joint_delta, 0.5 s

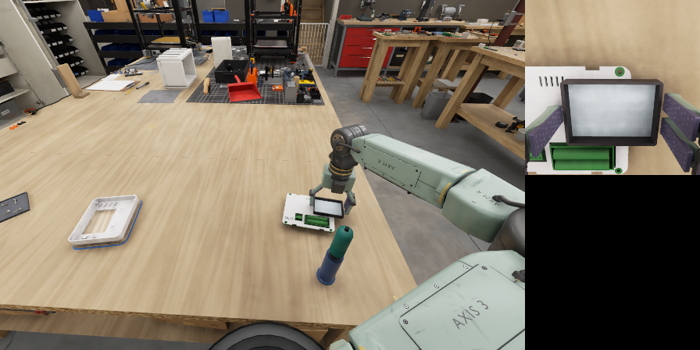R joints 71 105 -98 100 -76 81 36, 701 -192 37, -2 0 -100, -17 -99 0, 99. Torso joints 590. Base. Camera 240 4 567, 75 3 -66, 5 -100 0

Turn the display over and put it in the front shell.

R500500500500500500500485 B500500500
